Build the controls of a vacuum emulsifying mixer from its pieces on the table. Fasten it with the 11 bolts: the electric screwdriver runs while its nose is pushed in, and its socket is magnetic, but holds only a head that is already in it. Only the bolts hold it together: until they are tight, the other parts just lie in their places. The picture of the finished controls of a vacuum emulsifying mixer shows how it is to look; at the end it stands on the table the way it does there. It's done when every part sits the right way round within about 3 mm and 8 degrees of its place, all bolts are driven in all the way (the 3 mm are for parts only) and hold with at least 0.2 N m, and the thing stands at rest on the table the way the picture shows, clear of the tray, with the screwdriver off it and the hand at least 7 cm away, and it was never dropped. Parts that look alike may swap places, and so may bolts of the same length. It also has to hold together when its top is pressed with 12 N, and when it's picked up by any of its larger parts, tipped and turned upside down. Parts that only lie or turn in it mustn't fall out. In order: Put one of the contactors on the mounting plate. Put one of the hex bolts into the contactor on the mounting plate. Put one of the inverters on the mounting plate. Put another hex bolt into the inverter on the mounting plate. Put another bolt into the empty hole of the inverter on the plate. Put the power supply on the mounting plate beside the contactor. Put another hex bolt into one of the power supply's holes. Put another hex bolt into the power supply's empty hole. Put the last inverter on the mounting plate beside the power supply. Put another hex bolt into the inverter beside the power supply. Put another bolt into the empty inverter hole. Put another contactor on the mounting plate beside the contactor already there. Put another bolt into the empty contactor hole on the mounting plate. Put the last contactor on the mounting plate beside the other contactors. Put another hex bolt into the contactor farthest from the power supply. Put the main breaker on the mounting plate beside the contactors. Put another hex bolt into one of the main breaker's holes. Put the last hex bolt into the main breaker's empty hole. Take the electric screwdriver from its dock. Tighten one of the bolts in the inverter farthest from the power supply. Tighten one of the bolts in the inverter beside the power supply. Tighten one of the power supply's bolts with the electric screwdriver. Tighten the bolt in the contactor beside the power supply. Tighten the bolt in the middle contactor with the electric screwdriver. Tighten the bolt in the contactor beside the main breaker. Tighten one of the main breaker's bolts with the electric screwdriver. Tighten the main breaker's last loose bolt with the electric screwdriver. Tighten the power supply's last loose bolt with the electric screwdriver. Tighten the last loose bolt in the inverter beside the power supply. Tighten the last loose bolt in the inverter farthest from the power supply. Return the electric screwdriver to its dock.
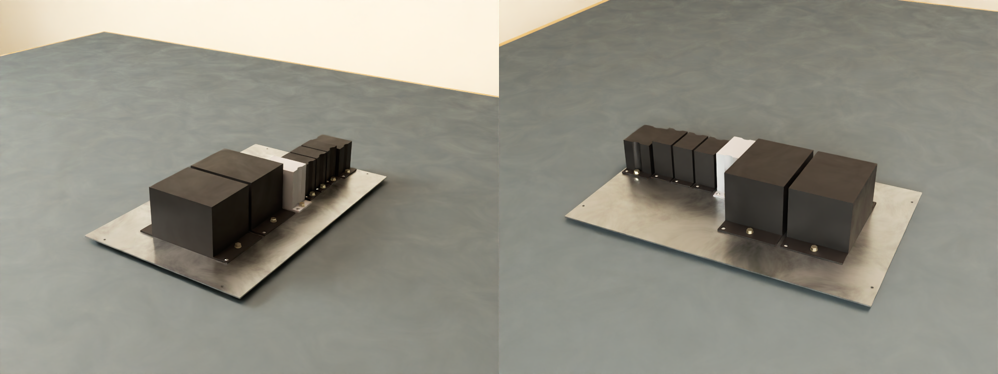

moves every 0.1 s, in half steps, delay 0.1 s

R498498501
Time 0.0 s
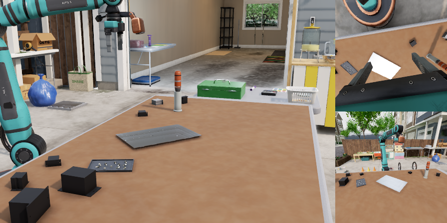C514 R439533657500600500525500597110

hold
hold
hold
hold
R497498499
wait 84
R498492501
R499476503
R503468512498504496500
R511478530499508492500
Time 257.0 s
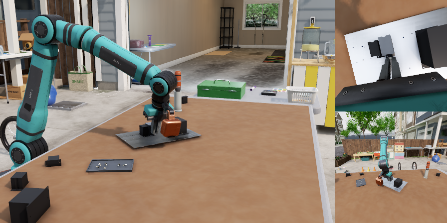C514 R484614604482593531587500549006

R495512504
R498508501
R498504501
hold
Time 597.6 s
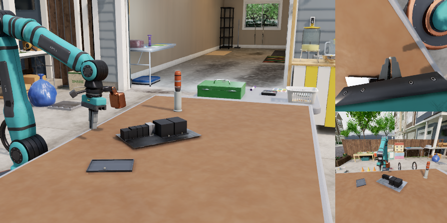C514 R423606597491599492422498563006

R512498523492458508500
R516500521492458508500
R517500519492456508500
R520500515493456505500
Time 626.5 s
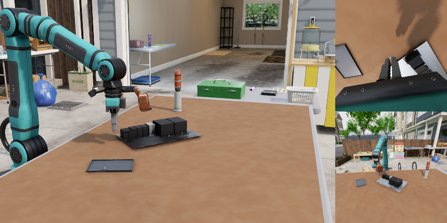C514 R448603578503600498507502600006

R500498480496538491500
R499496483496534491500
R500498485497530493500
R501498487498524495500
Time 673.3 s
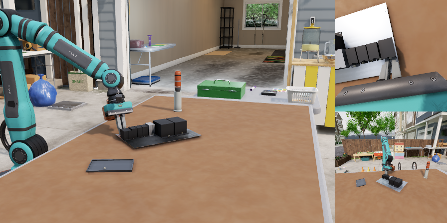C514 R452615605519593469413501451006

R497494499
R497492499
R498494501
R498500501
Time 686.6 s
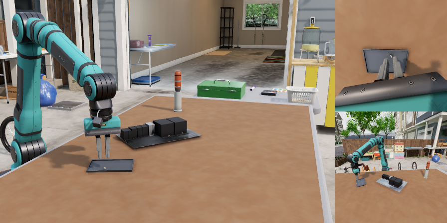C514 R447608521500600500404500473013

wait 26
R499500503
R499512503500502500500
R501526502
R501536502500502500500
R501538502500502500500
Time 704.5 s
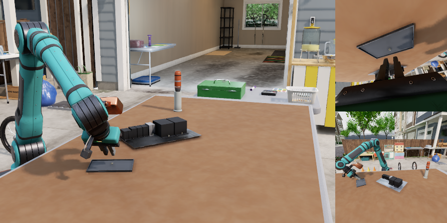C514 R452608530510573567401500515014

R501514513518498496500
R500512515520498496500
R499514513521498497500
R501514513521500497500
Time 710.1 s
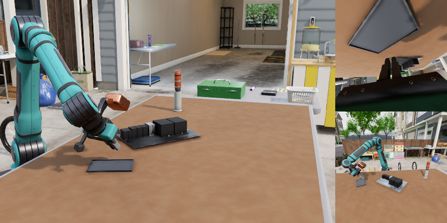C514 R455606540536575556416500554006

R509500526483538512500
R507500525483538512500
R506500524484538514500
R505498526485540515500
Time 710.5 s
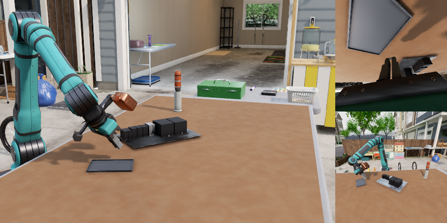C514 R457607544541583539432500573006

R502498525485540515500
R502498525488540516500
R502498525488538516500
R503498527490538517500
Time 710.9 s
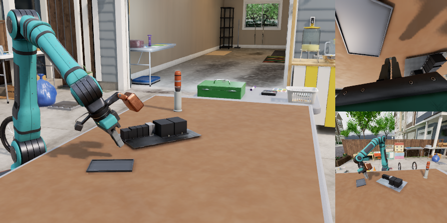C514 R458607549539589522452500588006

R501498528490538517500
R501498528493538518500
R501496528494538520500
R501496528494540520500
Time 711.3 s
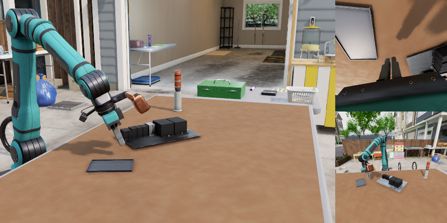C514 R458607554531595507478500597006

R500498530496540521500
R500498530498538520500
R500498530498538520500
R501496532500538520500
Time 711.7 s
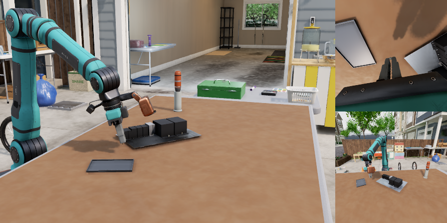C514 R459607558520598500499500600006

R501496532500538520500
R499496533503538521500
R499496533504538520500
R499496533507538521500
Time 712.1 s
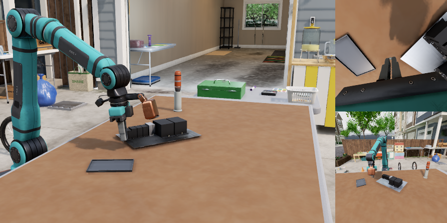C514 R459607564507600498523500597006

R502498534507538521500
R502498534507538521500
R502496534508540518500
R500494535510540518500
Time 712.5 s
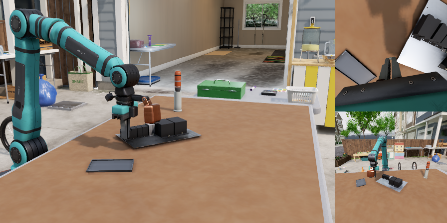C514 R459607570495600502546500589006

R501496537512538517500
R502498539514538516500
R502498539514538516500
R501498537515538515500
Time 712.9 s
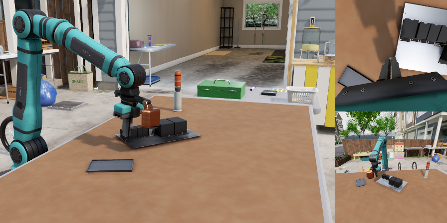C514 R460607577485598514569500572006

R503500536515538513500
R503502536515536513500
R503504538514532511500
R502510540512528508500
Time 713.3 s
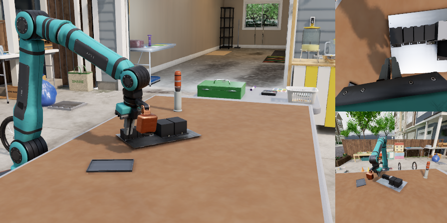C514 R460608584482595526583500556006

R503518538509520505500
R501526528
R501524517503504501500
hold
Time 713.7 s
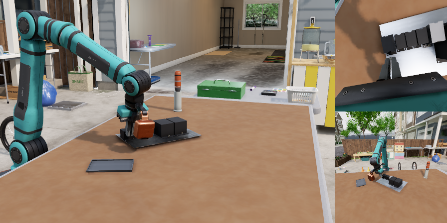C514 R461612588482594530587500550006

hold
R499498503
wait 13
R497500503
R494506511
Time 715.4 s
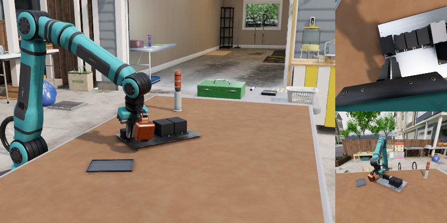C514 R461612589482594530587500550006

R492512517
R493514514
R497514508
R499512503
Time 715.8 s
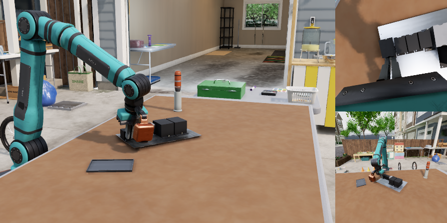C514 R460615591482594530587500550006

R498508501
hold
hold
hold
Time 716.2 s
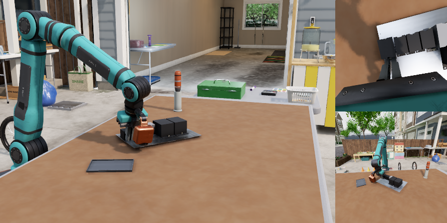C514 R460616591482594531587500550006

hold
hold
hold
hold
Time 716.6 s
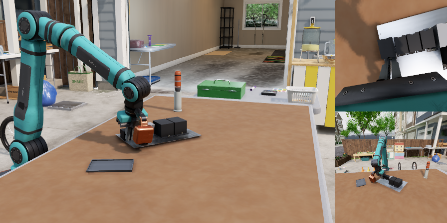C514 R460616591482594531587500550006

hold
hold
hold
hold
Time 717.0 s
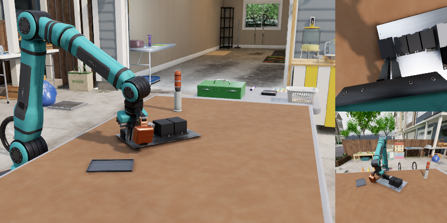C514 R460616591482594531587500550006

hold
hold
hold
hold
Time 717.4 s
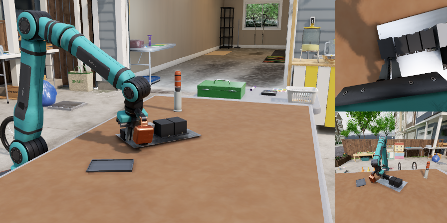C514 R460616591482594531587500550006

R498498501500500500514
R498498501500500500504
hold
hold
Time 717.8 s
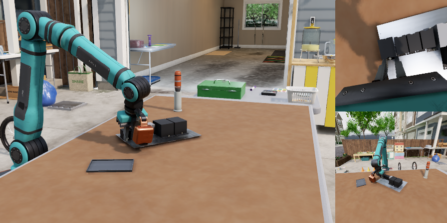C514 R460616590482594531587500550010

hold
hold
hold
hold
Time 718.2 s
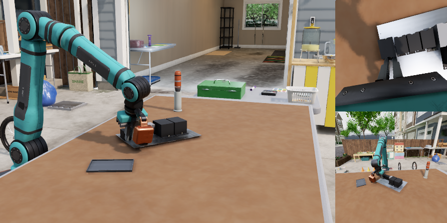C514 R460616590482594531587500550010

hold
hold
hold
hold
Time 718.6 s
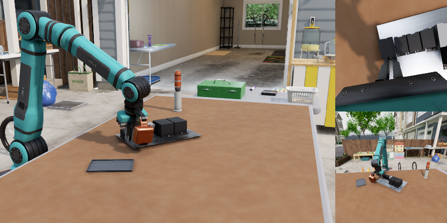C514 R460616590482594531587500550010

hold
hold
hold
hold
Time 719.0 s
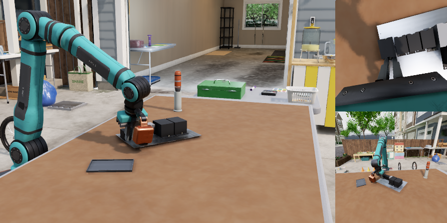C514 R460616590482594531587500550010

hold
hold
hold
hold
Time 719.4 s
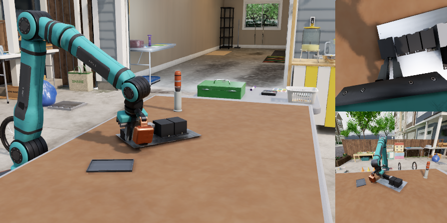C514 R460616590482594531587500550010

hold
hold
hold
hold
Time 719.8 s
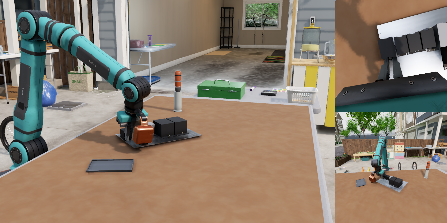C514 R460616590482594531587500550010

hold
hold
hold
hold
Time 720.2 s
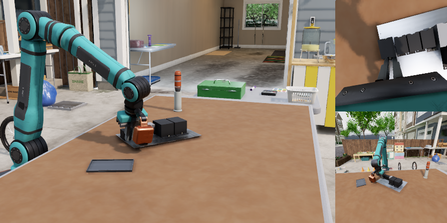C514 R460616590482594531587500550010

hold
hold
hold
hold
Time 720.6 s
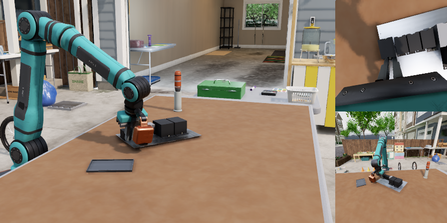C514 R460616590482594531587500550010

hold
hold
hold
hold
